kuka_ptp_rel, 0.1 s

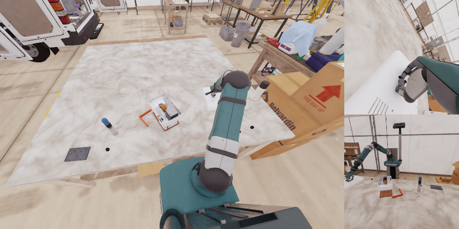R joints 27 52 84 4 -22, 674 -312 137, -2 -24 -97, 98 -17 2, 0, tips 18 40 105, 19 55 106, 7 45 63. Torso joints 663. Base. Camera 13 160 846, 59 -10 -80, -17 -99 0

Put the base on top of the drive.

PTP_REL {A1 -1.52, A2 -2.04, A3 2.49, A4 -0.35, A5 0.32}
